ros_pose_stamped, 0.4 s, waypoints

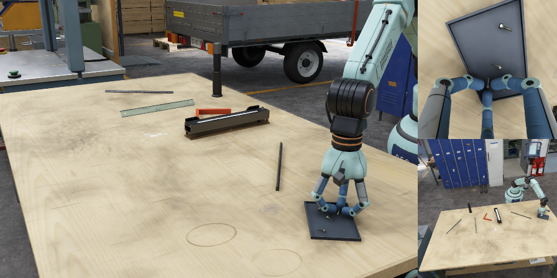R 532 226 6, 1 1 -100, 18 -98 0, 14, tips 0 -15 133, 14 8 133, -13 7 132. Base. Camera 1174 863 489, -43 -84 -34, -89 46 -1
pose: {position: {x: 0.5323, y: 0.2263, z: 0.0065}, orientation: {x: -0.996, y: -0.089, z: -0.004, w: 0.002}}
gripper: {position: 0.0143}
thumb: {thumb_x: 0.0000, thumb_y: -0.0150, thumb_z: 0.1326}
index: {index_x: 0.0136, index_y: 0.0077, index_z: 0.1328}
middle: {middle_x: -0.0129, middle_y: 0.0073, middle_z: 0.1323}
base: {forward: 0.0000, left: 0.0000, turn_left: 0.000}

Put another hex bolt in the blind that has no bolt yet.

pose: {position: {x: 0.5324, y: 0.2257, z: 0.0000}, orientation: {x: -0.996, y: -0.089, z: -0.005, w: 0.002}}
thumb: {thumb_x: 0.0000, thumb_y: -0.0149, thumb_z: 0.1326}
index: {index_x: 0.0134, index_y: 0.0075, index_z: 0.1326}
middle: {middle_x: -0.0139, middle_y: 0.0080, middle_z: 0.1316}
base: {forward: 0.0000, left: -0.0002, turn_left: 0.000}
